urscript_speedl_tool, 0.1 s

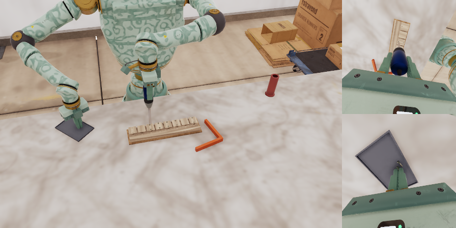R -405 936 916, 0 100 0, 77 0 63, 2. L -85 726 883, -2 100 0, -23 0 97, 37. Base. Camera 1711, 0 69 73, 100 0 0

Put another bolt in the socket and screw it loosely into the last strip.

speedl(in_tool([0.000, 0.000, 0.000, 0.00, 0.00, 0.00]), a=5) # right
rq_move(251) # right
speedl(in_tool([0.000, 0.000, 0.000, 0.00, 0.00, 0.00]), a=5) # left
rq_move(192) # left
set_base([0.000, 0.000, 0.00])
